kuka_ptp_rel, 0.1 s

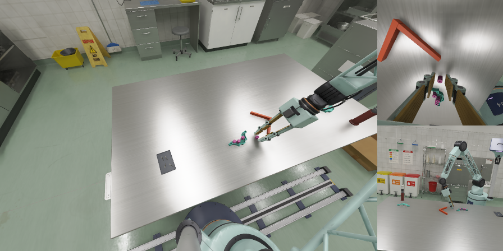R joints -4 40 118 27 46 -158, 582 148 30, -34 30 -89, -66 -75 0, 36. Torso joints 8. Base. Head 38 56. Camera 35 254 666, 44 35 -83, 62 -79 0

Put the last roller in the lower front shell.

PTP_REL {A1 -1.07, A2 -0.79, A3 1.05, A4 -1.15, A5 -2.59, A6 1.86}
GRIP(35.6)
